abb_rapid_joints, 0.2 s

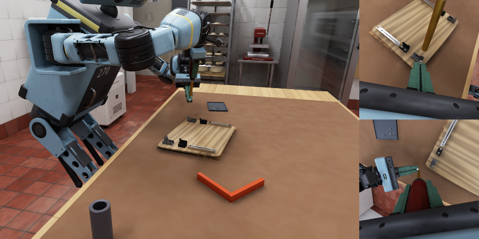R joints 121 26 -76 96 106 -85 45, 484 -20 234, -12 37 -92, 43 -82 -39, 30. L joints 69 37 -46 123 64 -71 -7, 460 53 100, 23 -66 -71, -94 -33 0, 2. Torso joints 365. Base. Camera 662 -1072 426, -20 92 -35, 98 22 2
T_ROB_R: MoveAbsJ [121.2,25.6,-76.2,96.5,106.3,-85.3,45.2], vmax, fine, tool0;
T_ROB_R: g_MoveTo 30.5;
T_ROB_L: MoveAbsJ [68.7,36.6,-45.8,123.5,64.0,-71.3,-6.7], vmax, fine, tool0;
T_ROB_L: g_MoveTo 1.6;
Set_torso [365.2];
Set_base [0.0,0.0,0.0];

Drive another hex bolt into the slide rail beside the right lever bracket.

T_ROB_R: MoveAbsJ [119.7,26.1,-76.2,96.2,106.8,-84.0,42.2], vmax, fine, tool0;
T_ROB_R: g_MoveTo 0.3;
T_ROB_L: MoveAbsJ [67.9,36.7,-46.1,123.1,63.7,-70.7,-7.2], vmax, fine, tool0;
T_ROB_L: g_MoveTo 0.3;
Set_torso [370.4];
Set_base [0.0,-0.1,0.0];
